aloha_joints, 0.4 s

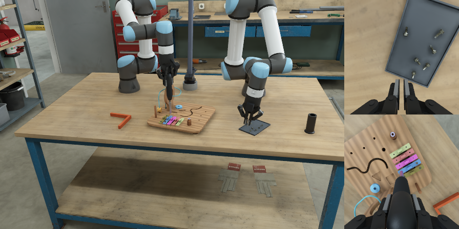R joints 29 10 96 107 90 161, 480 -35 236, 2 1 -100, 74 -68 0, 30. L joints -15 13 120 130 82 -30, 551 376 64, -4 -14 -99, 26 95 -15, 6. Camera 1915 318 796, -87 -21 -46, -21 98 -5
[-0.256, 0.228, 2.101, 2.264, 1.439, -0.525, 0.07, 0.501, 0.170, 1.677, 1.865, 1.564, 2.815, 0.35]

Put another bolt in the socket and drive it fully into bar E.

[-0.210, 0.270, 2.103, 2.370, 1.560, -0.655, 0.09, 0.500, 0.170, 1.686, 1.874, 1.564, 2.813, 0.24]
